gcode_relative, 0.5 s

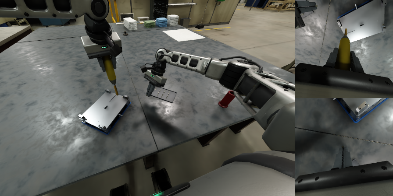R 501 -160 56, -17 40 -90, 92 39 0, 2. L 527 6 238, 29 5 -96, -17 98 0, 34. Base. Head -18 47. Camera 116 -25 457, 65 -21 -73, -31 -95 0

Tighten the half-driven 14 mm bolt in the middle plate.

T1 G91 G1 X-39.9 Y48.7 Z22.9 A23.1 B8.6 C-13.7 S0.0
T2 G91 G1 X-50.5 Y92.7 Z5.0 A0.5 B0.1 C0.4 S0.0
